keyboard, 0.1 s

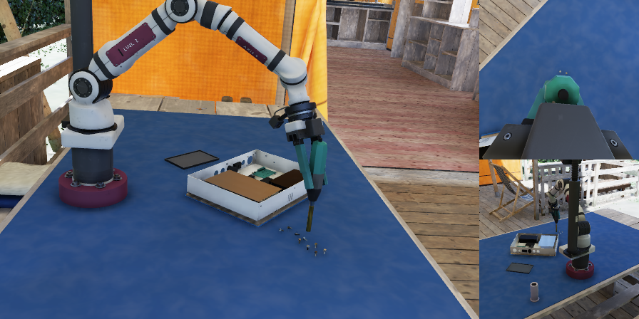R 199 407 978, 27 89 -36, -79 -1 -61, 34. Camera 557, 3 35 94, 100 -8 0

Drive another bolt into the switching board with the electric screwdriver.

> x34
